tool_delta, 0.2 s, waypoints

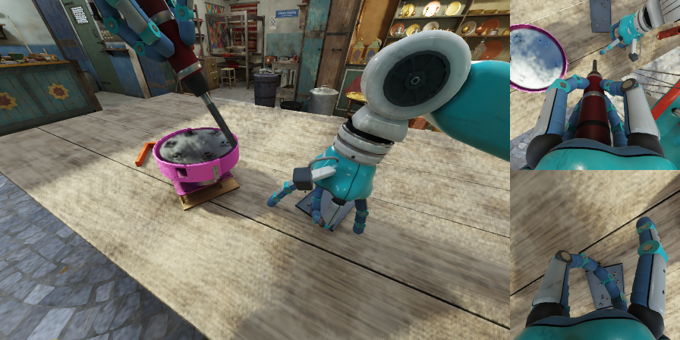R 102 237 188, -20 98 0, 21 4 98, 0, tips 0 -5 110, 75 0 122, 0 6 110, -76 0 122. L -89 -1 225, 40 92 -2, 92 -40 -8, 23, tips 0 18 122, 20 0 123, 0 -18 122, -16 0 123. Base. Head 7 37. Camera 315, 0 60 80, 100 0 0

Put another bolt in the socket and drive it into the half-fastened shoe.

R501514482507534499500t500507495i500500500m500490492r500500500 L498511525490501511485t502477486i463501472m510533477r528501481 B499500500 E499500
